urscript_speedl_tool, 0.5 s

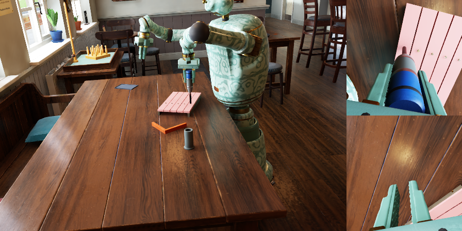R -222 413 1939, -20 98 -7, 76 20 62, 16. L 60 503 1669, 0 100 1, -96 0 29, 35. Base. Camera 683, -2 39 92, 100 6 0

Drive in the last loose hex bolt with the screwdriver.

speedl(in_tool([0.000, 0.000, 0.000, 0.00, 0.00, 0.00]), a=5) # right
rq_move(218) # right
speedl(in_tool([0.000, -0.001, 0.002, 0.00, 0.00, 0.00]), a=5) # left
rq_move(198) # left
set_base([0.000, 0.000, 0.000])
